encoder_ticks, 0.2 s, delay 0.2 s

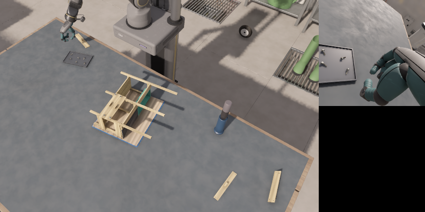R joints 22 46 -43 119 -78 -51 66, 329 -300 73, 2 15 -99, 93 -36 -4, 6, tips 14 26 91, 15 52 92, 5 37 62. Torso joints 571. Base. Camera 1060 824 1138, -49 -33 -81, -57 82 1
2296,2568,1558,3403,1163,1469,2798,6,14,26,91,15,52,92,5,37,62,571,0,0,2048

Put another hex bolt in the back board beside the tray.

2325,2590,1571,3349,1064,1365,2729,5,15,26,91,15,52,92,5,37,62,571,0,0,2048
